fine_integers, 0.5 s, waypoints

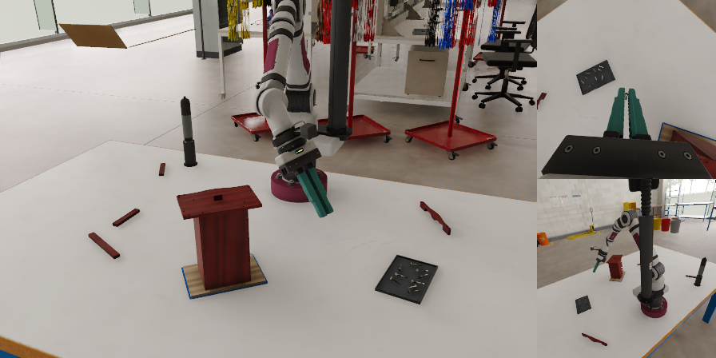R 423 208 182, 18 55 -81, 79 -57 -21, 6. Camera 1274 463 649, -83 -37 -41, -40 92 -2
42317,20845,18175,-23812,-11214,-5770,600

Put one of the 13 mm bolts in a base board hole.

45048,8494,23979,-21120,-8539,-13492,0
